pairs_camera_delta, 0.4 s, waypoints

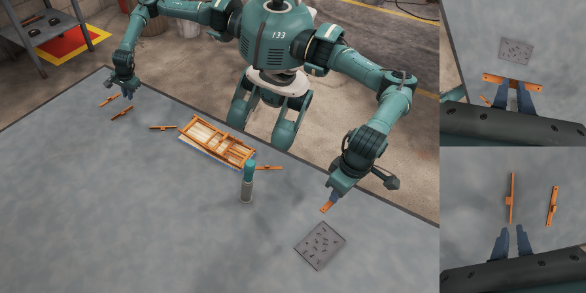R -401 -222 1318, -15 53 84, -89 -44 11, 16. L 306 127 787, 0 64 76, -75 50 -43, 17. Base. Camera 1704, 0 -65 -76

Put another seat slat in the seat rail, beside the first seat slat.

R: position x=-6 y=+28 z=+24 rotation rx=-1.5 ry=+7.1 rz=+15.1 | L: position x=-54 y=-58 z=+40 rotation rx=+0.2 ry=+0.2 rz=+0.2 grip=-5 | base forward=+0 left=+0 turn_left=+0.0
